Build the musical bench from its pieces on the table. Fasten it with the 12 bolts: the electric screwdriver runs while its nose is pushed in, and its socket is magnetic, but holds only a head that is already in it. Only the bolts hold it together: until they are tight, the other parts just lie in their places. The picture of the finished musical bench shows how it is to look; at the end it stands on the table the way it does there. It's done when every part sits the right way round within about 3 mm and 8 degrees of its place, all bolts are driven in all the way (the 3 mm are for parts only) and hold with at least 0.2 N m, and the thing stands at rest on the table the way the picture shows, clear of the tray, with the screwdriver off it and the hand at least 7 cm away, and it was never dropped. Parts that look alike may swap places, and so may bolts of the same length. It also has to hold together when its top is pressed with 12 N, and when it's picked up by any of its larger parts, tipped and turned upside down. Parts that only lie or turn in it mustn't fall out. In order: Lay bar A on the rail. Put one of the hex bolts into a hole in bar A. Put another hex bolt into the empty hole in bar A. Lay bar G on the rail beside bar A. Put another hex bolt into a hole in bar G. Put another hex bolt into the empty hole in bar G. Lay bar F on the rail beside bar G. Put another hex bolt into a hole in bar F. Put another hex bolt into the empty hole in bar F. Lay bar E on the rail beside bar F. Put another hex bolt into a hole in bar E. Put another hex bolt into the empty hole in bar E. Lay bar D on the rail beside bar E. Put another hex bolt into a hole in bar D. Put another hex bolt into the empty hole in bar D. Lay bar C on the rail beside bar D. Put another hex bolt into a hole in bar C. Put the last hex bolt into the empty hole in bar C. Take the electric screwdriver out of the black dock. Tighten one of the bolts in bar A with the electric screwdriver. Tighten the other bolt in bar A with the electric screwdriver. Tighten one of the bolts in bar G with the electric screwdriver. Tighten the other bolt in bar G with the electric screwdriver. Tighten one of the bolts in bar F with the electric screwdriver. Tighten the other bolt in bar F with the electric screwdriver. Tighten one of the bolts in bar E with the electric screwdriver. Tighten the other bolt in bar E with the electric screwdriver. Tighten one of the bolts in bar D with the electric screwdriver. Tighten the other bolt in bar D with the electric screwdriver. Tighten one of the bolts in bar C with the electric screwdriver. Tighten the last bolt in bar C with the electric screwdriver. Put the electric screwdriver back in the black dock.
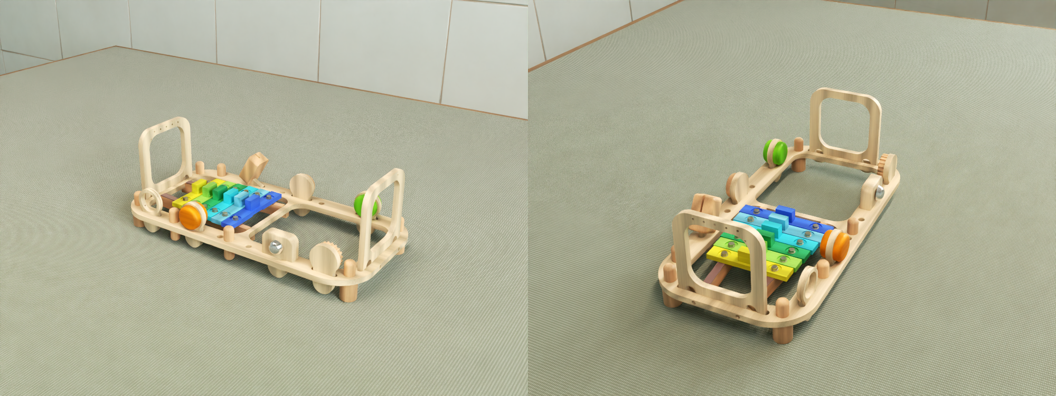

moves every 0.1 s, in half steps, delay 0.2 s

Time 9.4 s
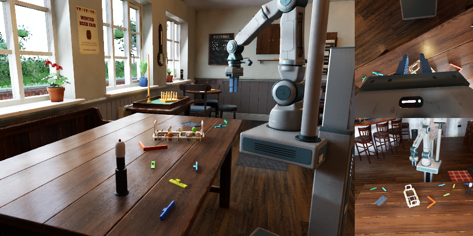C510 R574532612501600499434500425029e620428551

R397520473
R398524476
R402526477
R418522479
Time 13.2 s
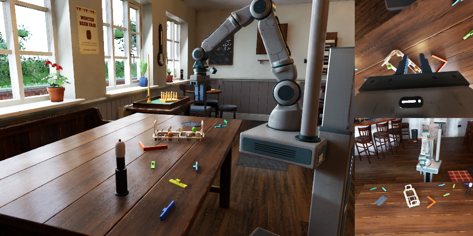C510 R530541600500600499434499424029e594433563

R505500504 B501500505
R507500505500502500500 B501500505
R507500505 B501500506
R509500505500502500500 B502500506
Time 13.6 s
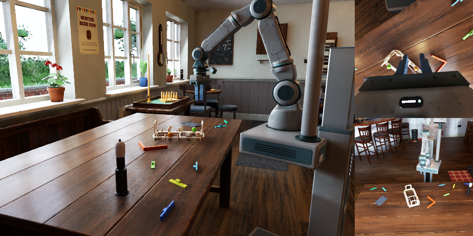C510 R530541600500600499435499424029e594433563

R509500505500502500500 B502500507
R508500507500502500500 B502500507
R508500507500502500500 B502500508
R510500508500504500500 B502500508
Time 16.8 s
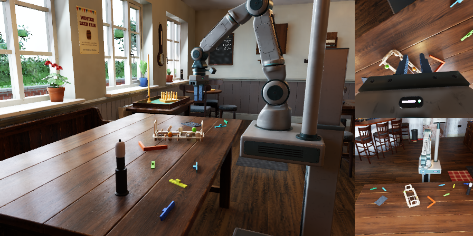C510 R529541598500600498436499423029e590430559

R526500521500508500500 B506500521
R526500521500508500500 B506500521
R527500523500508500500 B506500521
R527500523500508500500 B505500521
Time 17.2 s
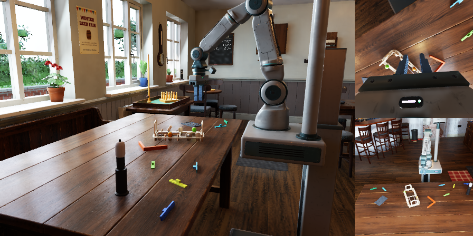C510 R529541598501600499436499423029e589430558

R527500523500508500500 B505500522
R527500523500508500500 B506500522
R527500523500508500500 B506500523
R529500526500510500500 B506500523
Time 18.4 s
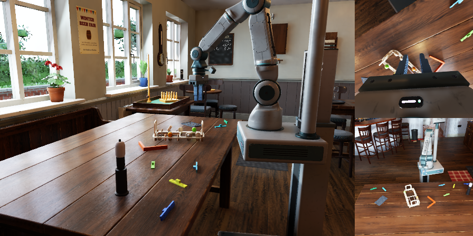C510 R528541598501600498436499423029e586429555

R532498527502510501500 B507500524
R532500529502510501500 B507500524
R532500529500510500500 B506500525
R532500527500510500500 B506500526
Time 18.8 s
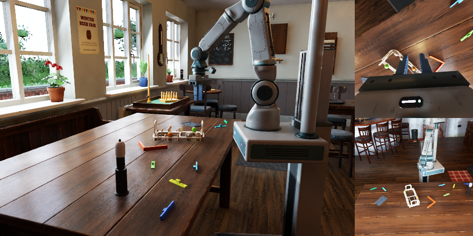C510 R528541598500600499437499423029e584429554

R532500527501510498500 B507500526
R532500527501510498500 B507500526
R532500529500510500500 B507500526
R533500530500510500500 B507500526
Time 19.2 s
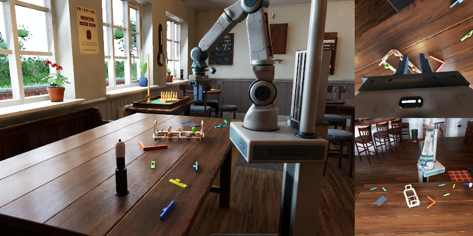C510 R528541598501600499437500423029e583428552

R532500529500510500500 B507500526
R532500529500510500500 B507500526
R534500528500510500500 B507500526
R534500528500510500500 B507500526
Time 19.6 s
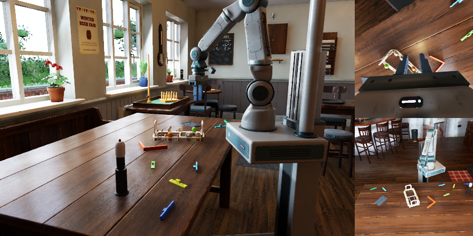C510 R528541598500600499437499423029e581428551

R533500530501510498500 B507500526
R533500530501510498500 B507500526
R533500530500510500500 B507500526
R534500528500510500500 B507500527
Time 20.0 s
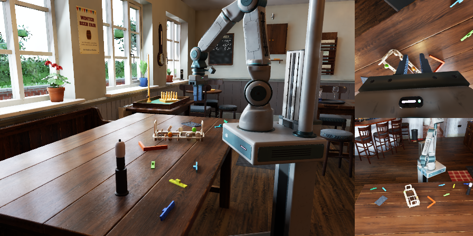C510 R528541598501600499437500422029e579428549

R534500528500512500500 B507500527
R532500529500512500500 B506500527
R533500530500510500500 B507500526
R535500531500510500500 B507500526
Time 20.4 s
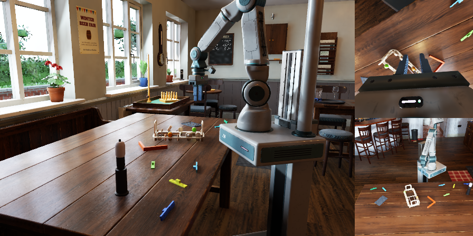C510 R528541598500600498437499423029e577428547

R533500530501510498500 B507500526
R533500530501510498500 B507500526
R533500530500512500500 B507500526
R532500529500512500500 B507500526
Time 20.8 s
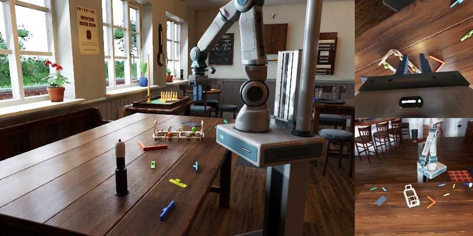C510 R528541599501600498437499422029e575428546

R532500527500510500500 B507500527
R534500528502510501500 B507500527
R534500528502510501500 B507500526
R533500530500510500500 B507500525
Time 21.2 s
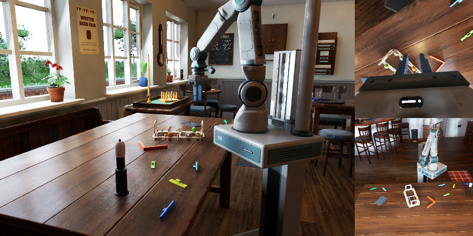C510 R528541599500600498437499423029e573428544

R533500530501510498500 B507500526
R532500529501510498500 B506500526
R532500527500510500500 B506500526
R534500528500512500500 B507500525
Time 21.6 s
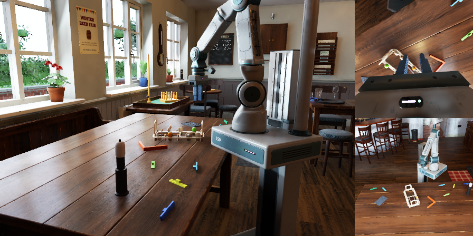C510 R528541599501600499437500422029e571428542

R533500530500512500500 B507500525
R530500529500510500500 B507500525
R532500529500510500500 B507500525
R532500527500510500500 B507500525
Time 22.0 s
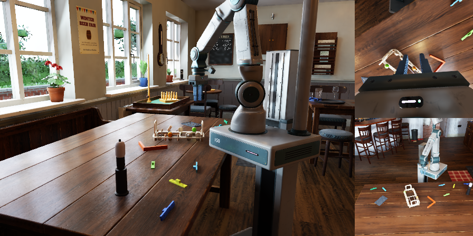C510 R528541599500600499436499423029e567428540

R532500527501510498500 B506500525
R532498527501510498500 B506500525
R530500527500510500500 B506500524
R530500527500510500500 B507500523
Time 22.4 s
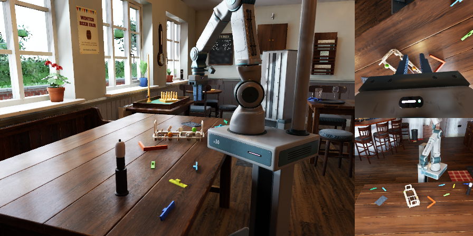C510 R528541599501600499436500423029e564429538

R530500527500510500500 B506500523
R530500527500510500500 B506500524
R530500527500508500500 B506500524
R529500526500508500500 B506500523
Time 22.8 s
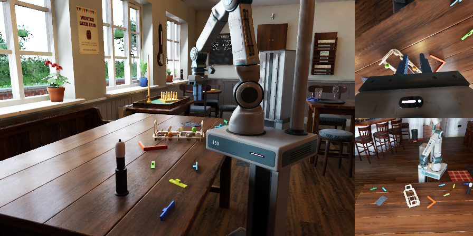C510 R528541599501600498436499423029e561429537

R529500526500510500500 B506500522
R530500527500510500500 B506500522
R529500524501510498500 B506500522
R529500524501508498500 B506500522
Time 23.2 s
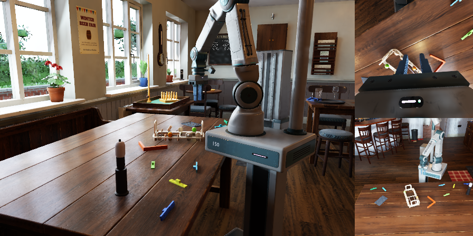C510 R528541600500600498436499423029e557429535

R529500524502508501500 B506500522
R527500523502508501500 B506500522
R526500523500508500500 B506500521
R527500523500510500500 B505500520
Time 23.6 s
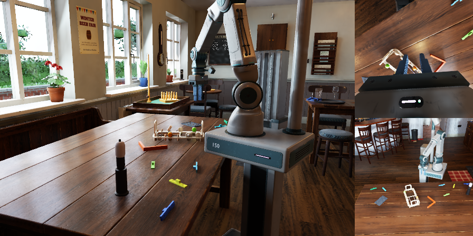C510 R528541599500600499436499423029e554430532

R527500525500510500500 B505500520
R527500523500508500500 B505500520
R526500521500508500500 B505500520
R524500520500508500500 B505500519
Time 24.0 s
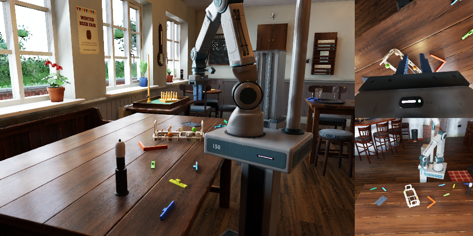C510 R528541600500600499435499424029e551430531

R526498523500508500500 B505500519
R524500522501508498500 B505500518
R524500522501508498500 B505500518
R524500520500508500500 B505500518
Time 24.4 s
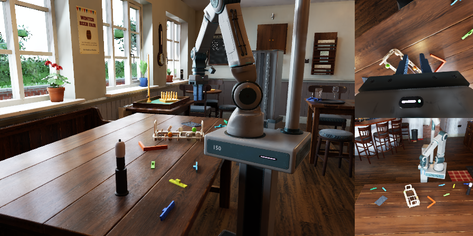C510 R528541600501600499435499424029e547431530

R523500518500506500500 B505500518
R523500518500506500500 B504500517
R523500519500506500500 B504500516
R522500521500508500500 B504500515
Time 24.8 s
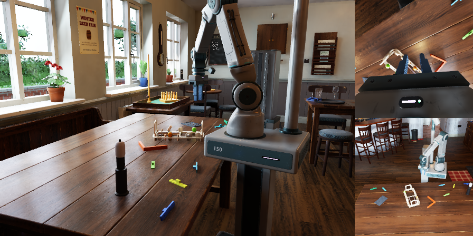C510 R528541600501600499435499424029e544432529

R521500519500508500500 B504500515
R520500516500506500500 B504500515
R520500516500506500500 B504500515
R518500515500506500500 B504500515
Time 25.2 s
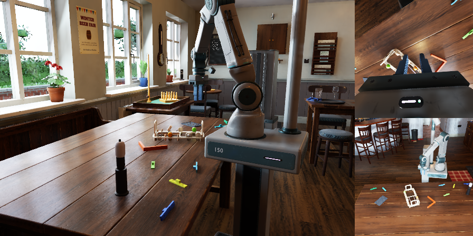C510 R529541600500600498435499424029e542433528

R520500516500506500500 B504500514
R520500516500506500500 B504500513
R518500515500506500500 B504500513
R516500513 B503500513
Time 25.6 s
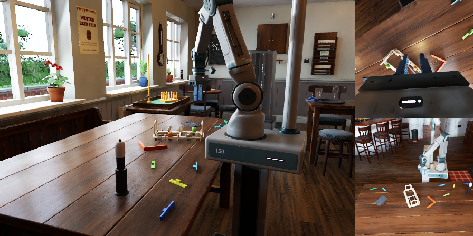C510 R529541600500600498435499424029e540433528

R516500513501504498500 B503500512
R518500514502506501500 B503500511
R516500513502506501500 B503500511
R515498512500504500500 B503500511
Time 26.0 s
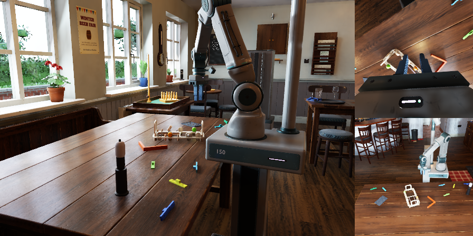C510 R529541600501600498435499424029e539434527

R513500511500504500500 B503500510
R511500511500504500500 B502500509
R515500512500506500500 B502500509
R515500512 B502500509
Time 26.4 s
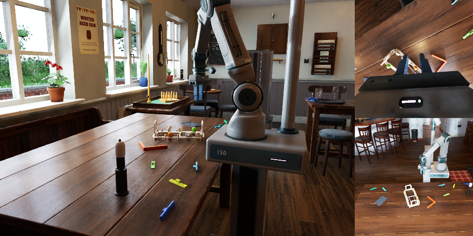C510 R529541600500600499435499424029e538435526

R512500509500504500500 B502500508
R510500508 B502500507
R510500508500504500500 B502500507
R510500508 B502500507
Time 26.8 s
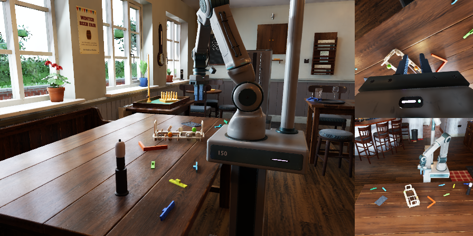C510 R529541601500600499434499425029e537435526

R510500508500502500500 B502500506
R508500507500502500500 B502500505
R507500505 B501500505
R507498505501502498500 B501500505
